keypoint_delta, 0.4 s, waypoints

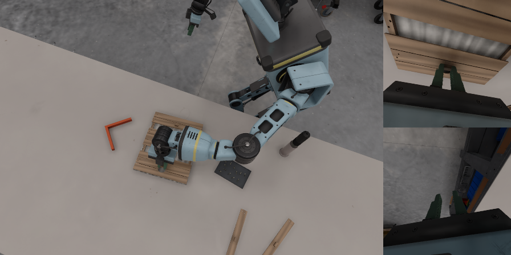R 30 883 993, -24 97 -3, -4 -4 -100, 28. L -86 1015 291, -7 97 -25, 96 0 -27, 17. Base. Camera 1811, 4 90 43, 100 -5 0

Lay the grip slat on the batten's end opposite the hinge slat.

R500500500 L500502499516500497484500507 B500500500
